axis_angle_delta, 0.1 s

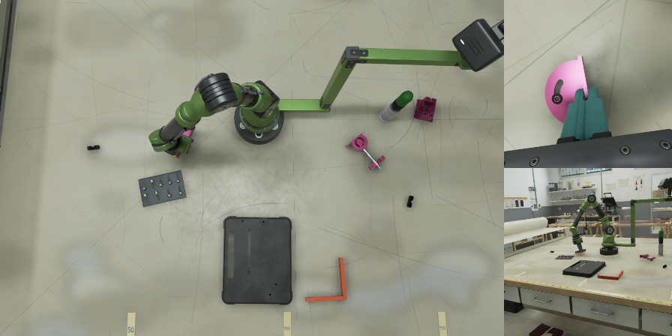R 79 -249 38, -24 16 -96, 46 89 4, 4. Camera 417 -34 1364, -18 1 -98, 0 100 1

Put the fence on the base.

position: 2.9 1.3 1.9; rotation: 0.00 -0.24 0.97 9.2; gripper: 0.0
